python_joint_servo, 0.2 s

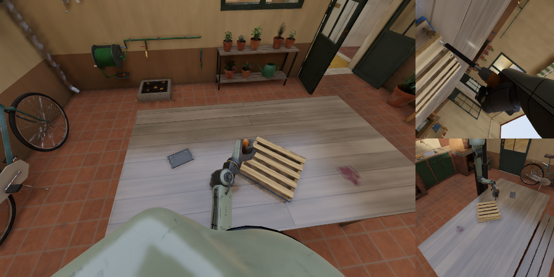R joints -46 -6 114 -60 -40 -36, 572 253 216, 90 -43 -3, 42 90 -6, 0, tips 44 76 123, 27 49 77, 7 48 77, -13 45 71. Torso joints 629. Base. Head 50 50. Camera 80 59 845, 41 49 -77, 76 -64 0
arm.servo_j([-0.798, -0.098, 1.996, -1.041, -0.694, -0.634])
arm.gripper.move(0.000)
arm.move_thumb(0.044, 0.076, 0.123)
arm.move_index(0.027, 0.049, 0.077)
arm.move_middle(0.007, 0.048, 0.077)
arm.move_ring(-0.013, 0.045, 0.071)
torso.move(0.629)
base.move(0.000, 0.000, 0.000)
head.move(0.871, 0.872)

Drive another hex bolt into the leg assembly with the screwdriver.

arm.servo_j([-0.794, -0.107, 2.006, -1.035, -0.692, -0.635])
arm.move_thumb(0.043, 0.078, 0.122)
arm.move_index(0.028, 0.056, 0.071)
arm.move_middle(0.006, 0.054, 0.073)
arm.move_ring(-0.014, 0.047, 0.068)
head.move(0.868, 0.873)
